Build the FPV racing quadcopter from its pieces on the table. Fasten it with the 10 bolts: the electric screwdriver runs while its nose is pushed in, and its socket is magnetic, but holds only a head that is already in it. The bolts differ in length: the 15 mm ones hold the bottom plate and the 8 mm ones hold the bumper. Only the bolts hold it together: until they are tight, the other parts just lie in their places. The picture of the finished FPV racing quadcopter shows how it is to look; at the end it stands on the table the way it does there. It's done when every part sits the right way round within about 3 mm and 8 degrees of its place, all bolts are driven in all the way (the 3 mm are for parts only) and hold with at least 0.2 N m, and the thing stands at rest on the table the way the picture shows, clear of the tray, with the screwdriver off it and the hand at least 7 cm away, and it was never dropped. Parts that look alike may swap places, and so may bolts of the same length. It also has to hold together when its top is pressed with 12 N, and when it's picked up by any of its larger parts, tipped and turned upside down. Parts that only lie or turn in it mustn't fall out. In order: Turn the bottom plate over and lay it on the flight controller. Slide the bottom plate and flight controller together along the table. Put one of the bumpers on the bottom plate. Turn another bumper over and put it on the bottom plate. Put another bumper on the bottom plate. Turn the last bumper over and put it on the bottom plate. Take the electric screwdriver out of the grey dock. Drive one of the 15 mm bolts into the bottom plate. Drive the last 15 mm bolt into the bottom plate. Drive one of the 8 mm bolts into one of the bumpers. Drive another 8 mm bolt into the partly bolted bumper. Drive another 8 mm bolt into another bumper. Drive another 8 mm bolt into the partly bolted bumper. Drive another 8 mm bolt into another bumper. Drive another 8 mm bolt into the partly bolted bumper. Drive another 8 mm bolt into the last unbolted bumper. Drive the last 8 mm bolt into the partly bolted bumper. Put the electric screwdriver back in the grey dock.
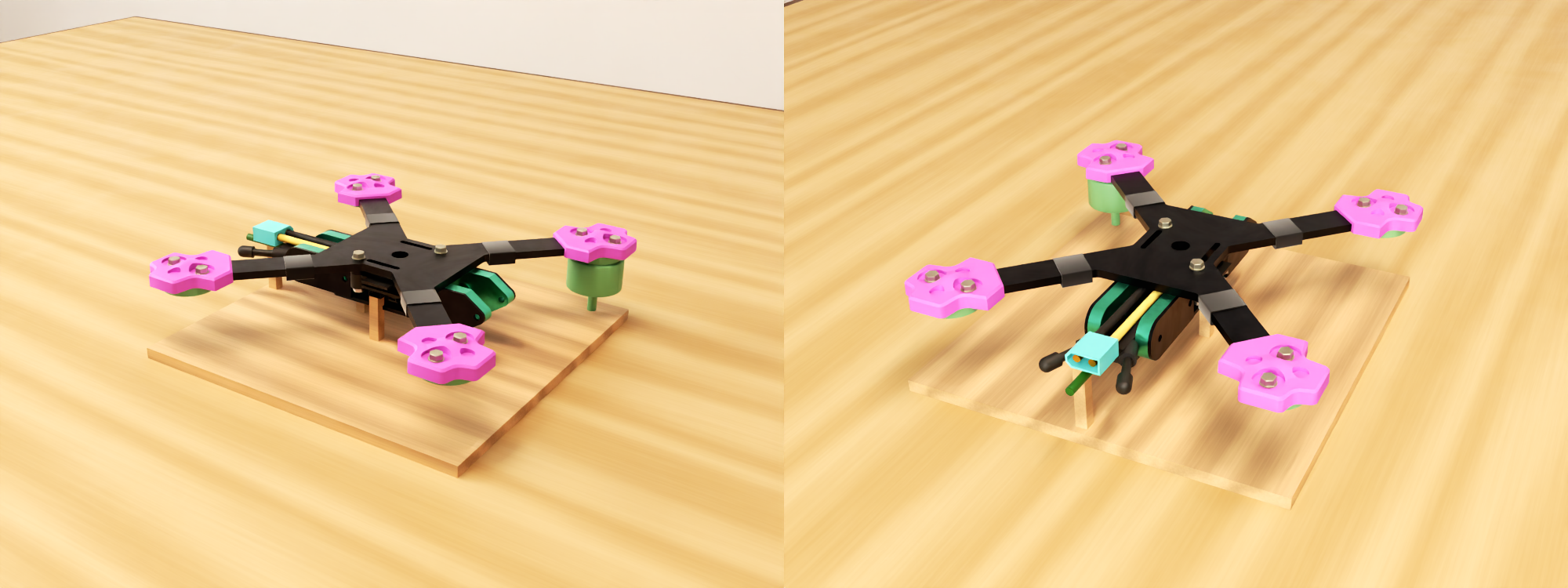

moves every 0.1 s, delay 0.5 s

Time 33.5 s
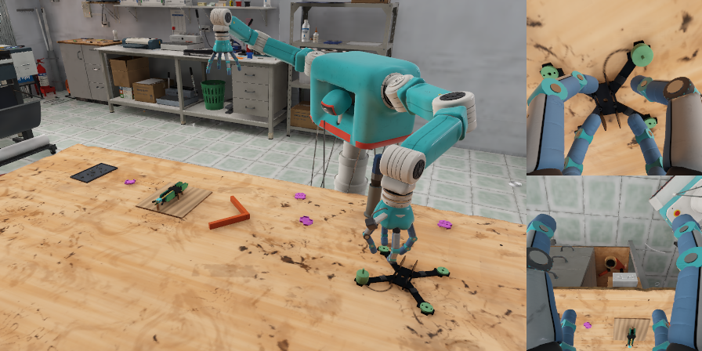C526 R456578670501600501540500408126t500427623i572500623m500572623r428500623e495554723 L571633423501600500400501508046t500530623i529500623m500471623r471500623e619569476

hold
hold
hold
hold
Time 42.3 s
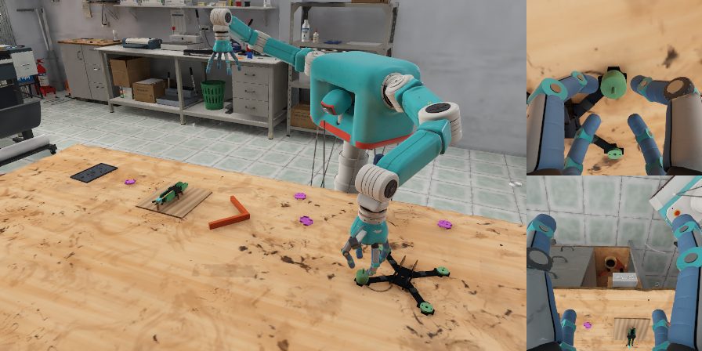C526 R456578670501600501540500408126t500427623i572500623m500572623r428500623e495554723 L560647427500600500401500486046t500530623i529500623m500471623r471500623e611576476

hold
hold
hold
L501498500
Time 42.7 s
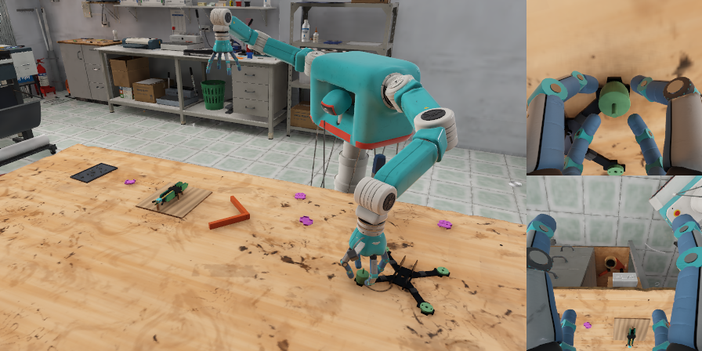C526 R456578670501600501540500408126t500427623i572500623m500572623r428500623e495554723 L560655427500600500401500486046t500530623i529500623m500471623r471500623e609580476

hold
Lt500493500i494500500m500506500r506500500
Lt500488500i489500500m500511500r511500500
Lt500488500i489500500m500511500r511500500
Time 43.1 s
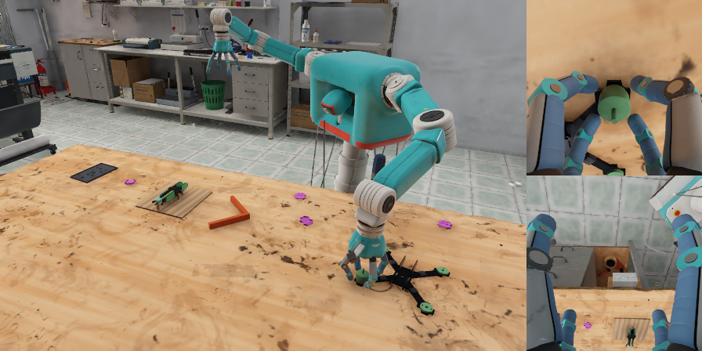C526 R456578670501600501540500408126t500427623i572500623m500572623r428500623e495554723 L560655427500600500401500486046t500530623i529500623m500471623r471500623e609581476

Lt500494500i489500500m500511500r511500500
Lt500500499i495500500m500505500r505500500
Lt500490495i488500494m500512494r511500494
Lt500478488i474500483m500526483r526500483
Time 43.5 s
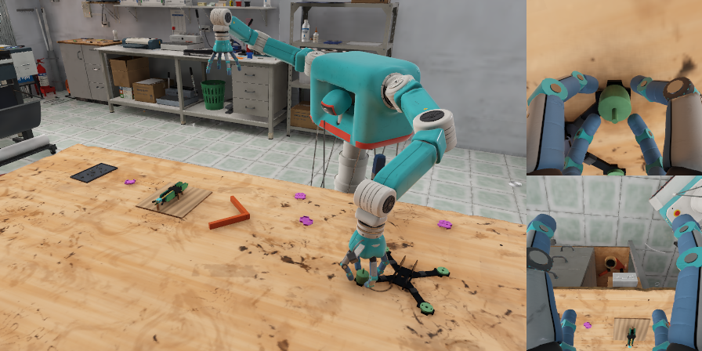C526 R456578670501600501540500408126t500427623i572500623m500572623r428500623e495554723 L560655427500600500401500486040t500527623i527500623m500473623r473500623e609581476

Lt500470481i463500470m500536471r537500470
Lt500471481m500536471
Li463500471
hold
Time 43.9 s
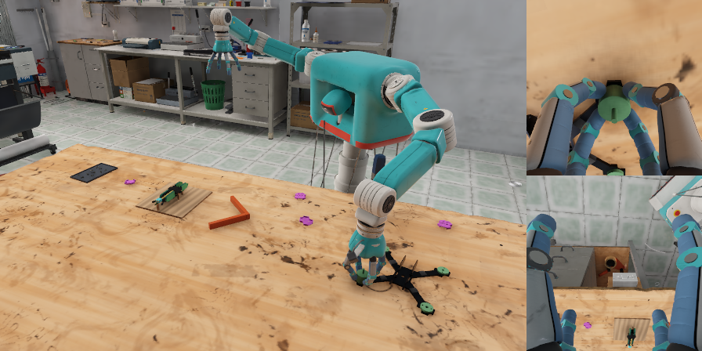C526 R456578671501600501540500408126t500427623i572500623m500572623r428500623e495554723 L560655427500600500401500486027t500521624i520500624m500481624r480500624e609581476

Lr536500472
hold
hold
hold
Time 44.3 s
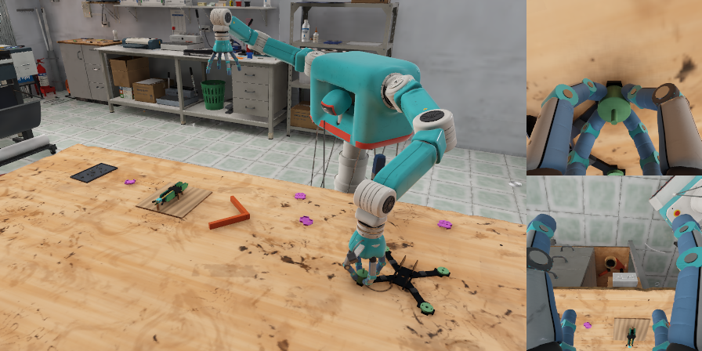C526 R456578670501600501540500408126t500427623i572500623m500572623r428500623e495554723 L560655427500600500401500486023t500518623i518500622m500482622r482500622e609581476

hold
hold
hold
hold
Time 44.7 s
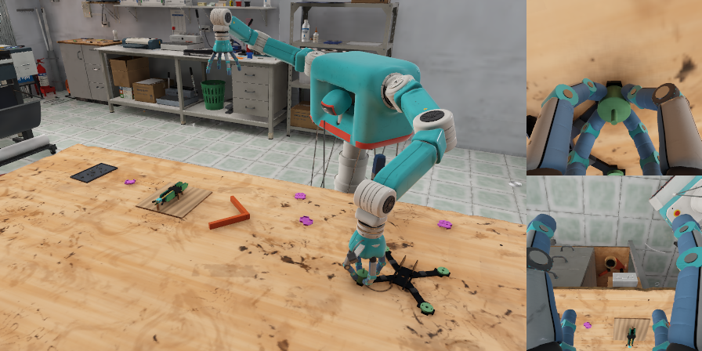C526 R456578670501600501540500408126t500427623i572500623m500572623r428500623e495554723 L560655427500600500401500486023t500518623i518500622m500482622r482500622e609581476

hold
hold
hold
hold
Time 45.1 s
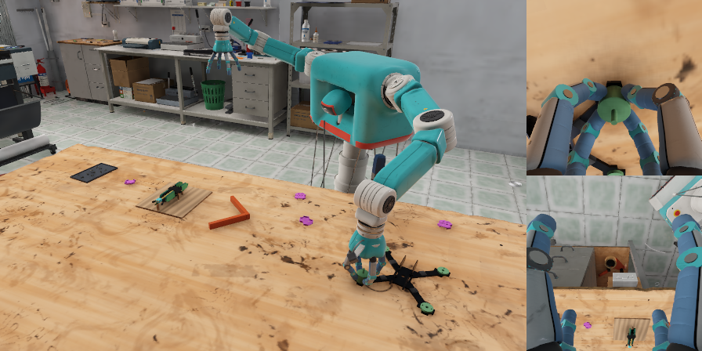C526 R456578670501600501540500408126t500427623i572500623m500572623r428500623e495554723 L560655427500600500401500486023t500518623i518500622m500482622r482500622e609581476

hold
hold
hold
Lr536501472
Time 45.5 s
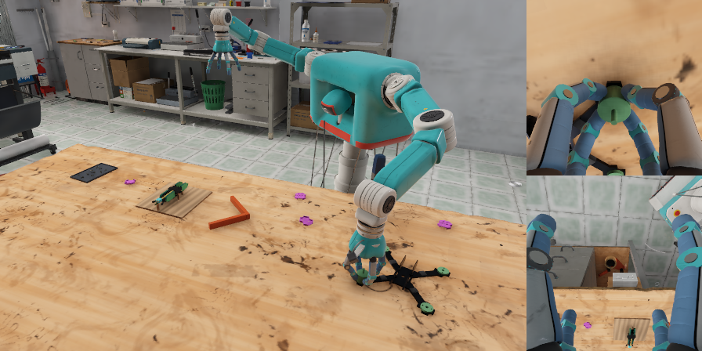C526 R456578670501600501540500408126t500427623i572500623m500572623r428500623e495554723 L560655426500600500401500486023t500518623i518500622m500482622r482500622e609581476

L501495501r536501472
L500491501r536501472
L500480500r536501472
L500467499i463501471m500536471r536501472
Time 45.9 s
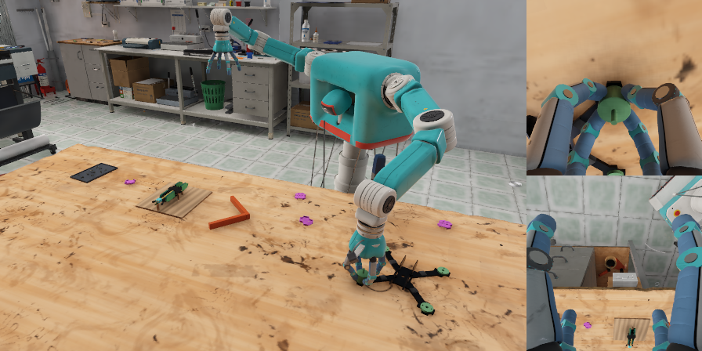C526 R456578670501600501540500408126t500427623i572500623m500572623r428500623e495554723 L560655426500600500401500486023t500518623i518500622m500482622r482500622e609581476

L501456499i463501471r536501472
L502450500i463501471r536501472
L502446500i463501471r536501472
L502445502i463501471r536501472
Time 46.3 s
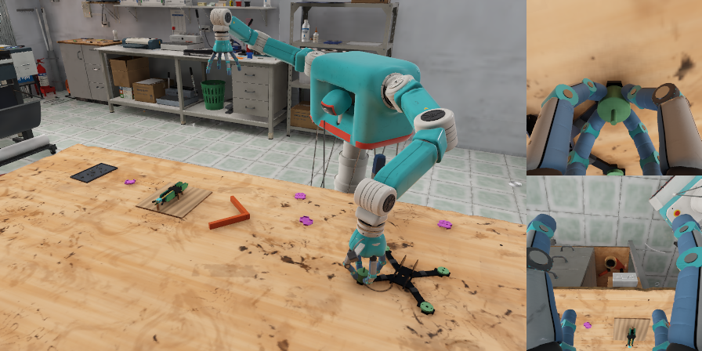C526 R456578670501600501540501408126t500427623i572500623m500572623r428500623e495554723 L560654427500600500401500486023t500518623i518500622m500482622r482500622e609580476

L501444502i463501471r536501472
L500445500i463501471r536501472
L500445499i463501471r536501473
L501445500i463501471r536501473
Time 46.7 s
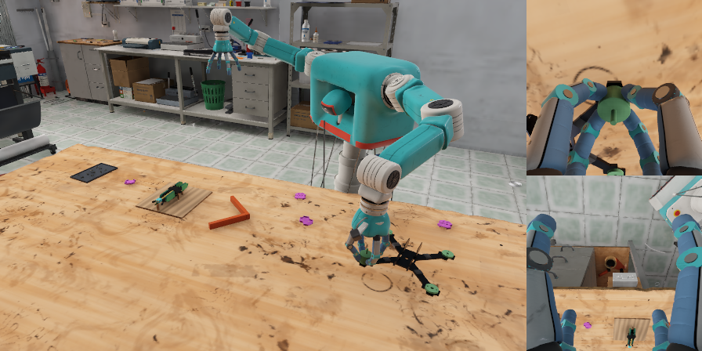C526 R456578670501600501540501408126t500427623i572500623m500572623r428500623e495554723 L560638426499600500401499486023t500518623i518500622m500482622r482500622e612572476

L502445500i463501471r536501473
L501448501t500473482i463501471r535501473
L500458501i463501471r535501473
L500470501i463501471r535501473
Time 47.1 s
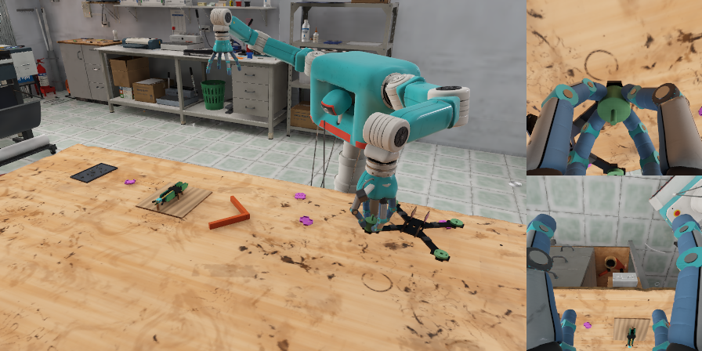C526 R456577670501600501540501408126t500427623i572500623m500572623r428500623e495554723 L560615426499600500401499486023t500518623i518500622m500482622r482500622e613563476

L500483501i463501471r535501473
L500492500i463501471r535501473
L501497500i463501471r535501473
Li463501471r535501473
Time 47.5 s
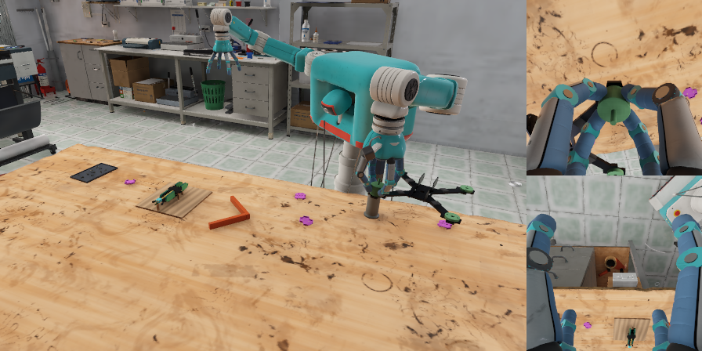C526 R456577670501600501540501408126t500427623i572500623m500572623r428500623e495554723 L561592426499600500401499486023t500518622i518500622m500482622r482500622e609556478

Li463501471r535501473
Li463501471r535501473
R501498501 L500498501i463501471r535501473 B498500497
R502498505500501500500 L494498502i463501471r535501473 B491500489
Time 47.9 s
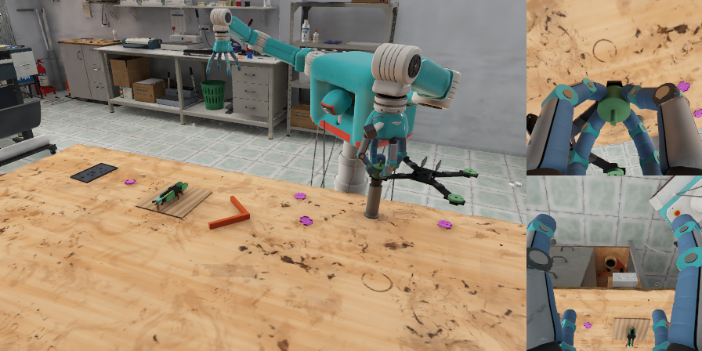C526 R456578670501600501540501408126t500427623i572500623m500572623r428500623e495554723 L560584426499600500401499486023t500518622i518500622m500482622r482500622e605553479

R506498514500503500500 L484497505500502499500i463501471r535501473 B481500475
R511497524500504500500 L475496510499504499500i463501471r535501473 B472500462
R513498529499505500500 L468496513499506500500i463501471r535501473 B463500450
R513499529500505500500 L463498515500506500500i463501471r535501473 B455500438
R514498529500505501500 L464498518500505500500i463501471r535501473 B449499428
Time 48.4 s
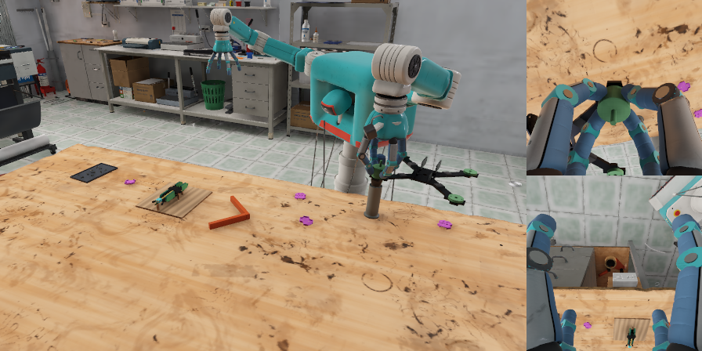C526 R456578671501600501540500408126t500427623i572500623m500572623r428500623e495554723 L560584426500600500401500486023t500518622i518500622m500482622r482500622e605553479

R516498528500505501500 L468498520500505500500i463501471r535501473 B444498418
R517498526500505500500 L471498521500505500500i463501471m501536471r535501473 B441498407
R517497524500505500500 L472498523500505500500i463501471m501536471r535501473 B440498398
R514499520500504500500 L476498521499505499500i463501471r535501473 B440497396
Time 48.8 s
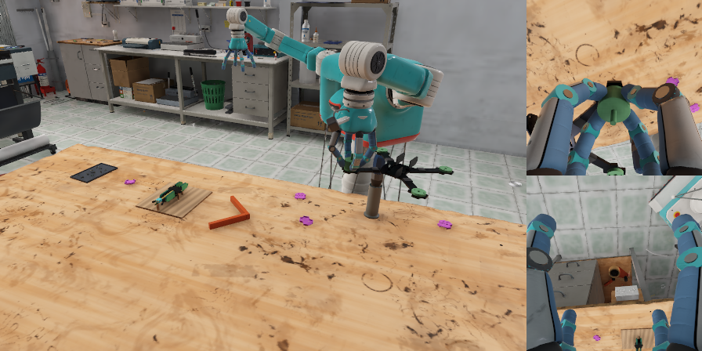C526 R475577694501600501527500404126t500427623i572500623m500572623r428500623e521554741 L544584437500600500400500500023t500518622i518500622m500482622r482500622e594553485

R509499512500503500500 L478494524496511499500t500473483i463501471r535501473 B442497397
L498498504500500500500i463501471r535501473e499499502 B445494404
R495498497500499499500 L511501487502493500500i463501470m501536470r535501473 B450492412
R489497491500497500500 L516502479501494499500i463501470m501536470r535501473 B457491420
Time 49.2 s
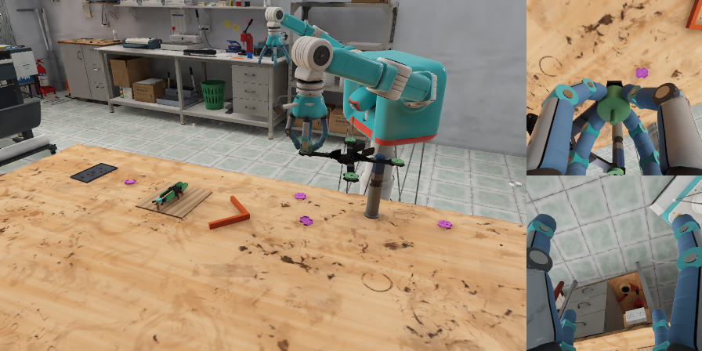C526 R526577734501600500499501400126t500427623i572500623m500572623r428500623e592551768 L520584469500600500404499527023t500518622i518500622m500482622r482500622e577551509

R484498490500496500500 L515500482500497499500i463501470m501536470r535501473 B465489430
R480501491500496500500 L516499481500496500500i463501470m501536471r535501473 B474488441
R478499487500496500500 L520499474500495500500i463501470m501536471r535501473 B484487454
R476498484501495500500 L523499469500494499500i463501470m501536471r535501473
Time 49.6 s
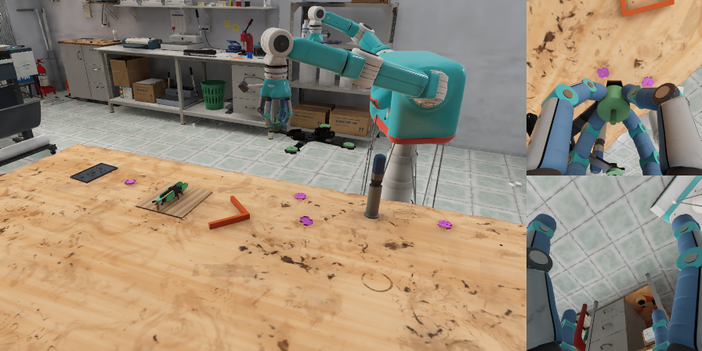C526 R571578756500600500477500403126t500427623i572500623m500572623r428500623e636550773 L508583500499600499413500550023t500518622i518500622m500482622r482500622e572550527

R472500485500494499500 L524498471500494499500i463501470m501536471r535501473
R470500484500494499500 L527499467500494499500i463501470m501536471r535501473
R477497483500494500500 L527498468501495500500i463501470m501536471r535501473
R486497489500496501500 L520497479501496500500i463501470m501536470r535501473
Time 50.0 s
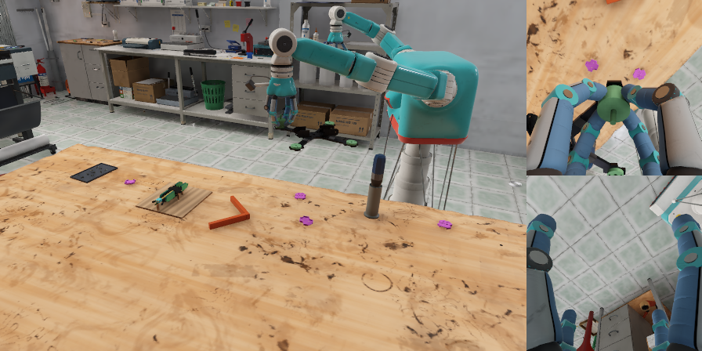C526 R595577759500600500470500405126t500427623i572500623m500572623r428500623e660552772 L513584507499600500416500554023t500518622i518500622m500482622r482500622e580552518

R492499496500498501500 L510497491i463501470m501536470r535501473
R495500498 L505498496499499499500i463501470m501536470r535501473
Li463501470m501536470r535501473
R501498499 L504498498i463501470m501536470r535501473
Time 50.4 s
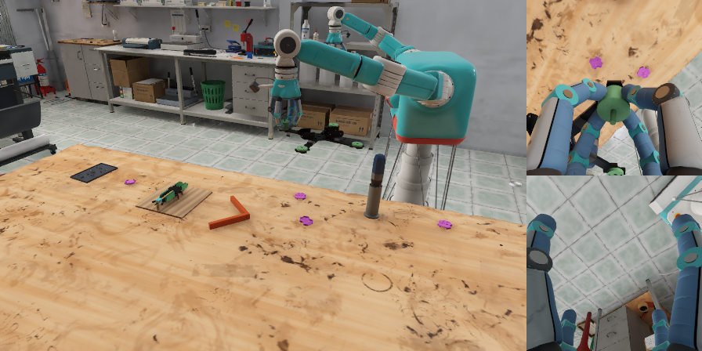C526 R590578757502600500473500404126t500427623i572500623m500572623r428500623e654554770 L516585502500600499414500551023t500518622i518500622m500482622r483500622e585553510

Li463501470m501536470r535502473
R501499500 L500498501i463501470m501536470r535502473 B500500500
Li463501470m501536470r535502473
Li463501470m501536470r535502473 B502500500
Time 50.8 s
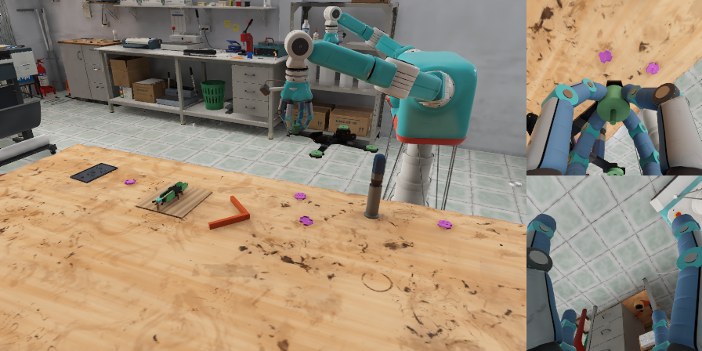C526 R586578753501600500477500403126t500427623i572500623m500572623r428500623e649555769 L522584496500600500412500548023t500518622i518500622m500482622r483500622e590553505

L502497499i463502470m501536470r535502473 B508500500
R500498500 L501498499i463502470m501536470r535502473 B517500502
R497499499 L501499498i463502470m501536470r535502473 B526500504
R496500498500499500500 L503499497500499499500i463502470m501536470r535502473 B535500507
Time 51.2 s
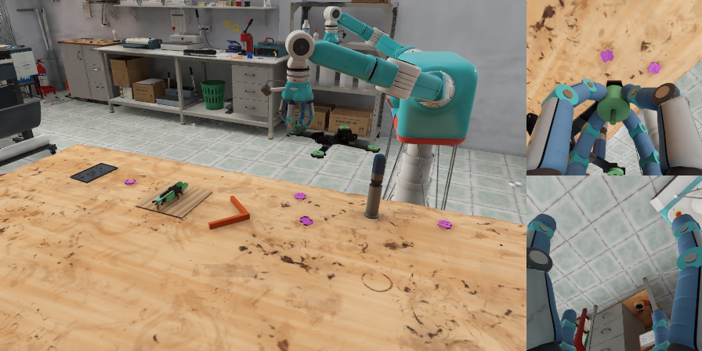C526 R585578753501600500477500403126t500427623i572500623m500572623r428500623e649555769 L521584496500600500412500548023t500518622i518500622m500482622r483500622e590553505

R496499497 L505499495i463502470m501536470r535502473 B543500508
R496499498500499500500 L504499496500499500500i463502470m501536470r535502473 B550501508
R497499499 L501498498i463502470m501536470r535502473 B556501508
L500498499i463502470m501536470r535502473 B561501508
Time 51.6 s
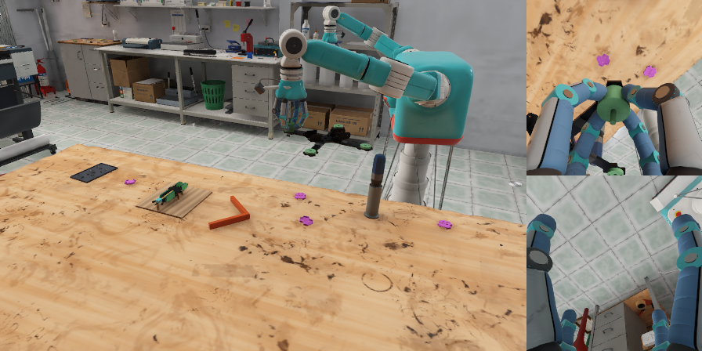C526 R583577755500600500475500403126t500427623i572500623m500572623r428500623e646555770 L516584498500600500413500549023t500518622i518500622m500482622r483500622e584553507

Li463502469m501536470r535502473 B566502508
R500499499 Li463502469m501536470r535502473 B569502508
R500499499 L500498500i463502470m501536470r535502473 B570502506
R504498500 L500497501i463502470m501536470r535502473 B571503504
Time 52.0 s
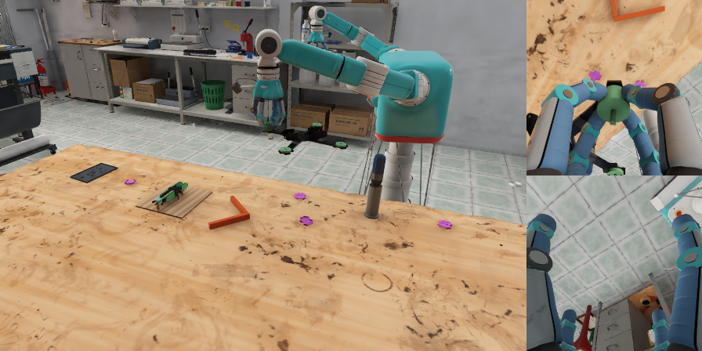C526 R565577759500600500476500403126t500427623i572500623m500572623r428500623e627555774 L500584501500600500412500548023t500518622i518500622m500482622r483500622e568553510

R505498501500501500500 L499497502i463502470m501536470r535502473 B571503503
R504499501 L497499503499501500500i463502470m501536470r535502473 B569503500
R505499502 L496499504i463502470m501536470r535502473 B566503497
R507498502500501500500 L498497504500501500500i463502470m502536470r535502473 B562503496
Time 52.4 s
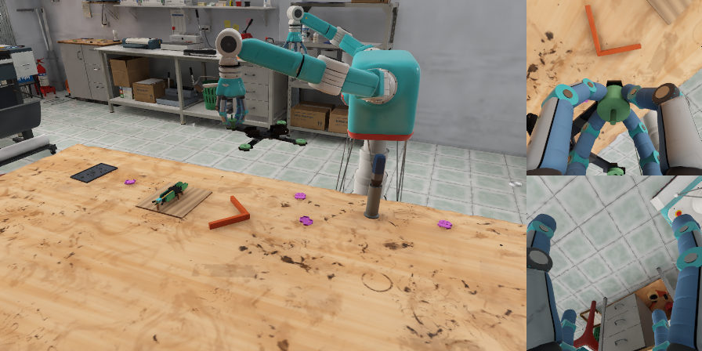C526 R532578766501600500477500403126t500427623i572500623m500572623r428500623e592555782 L470584508500600500412500548023t500518622i518500622m500482622r482500622e535553518

R506498502 L498497504i463502470m502536470r535502473 B557503495
R505498502500501500500 L498498504500501499500i463502470m502536470r535502473 B552502493
R505498502 L499498503i463502470m502536470r535502473 B545502492
L500498503i463502470m502536470r535502473 B537502492
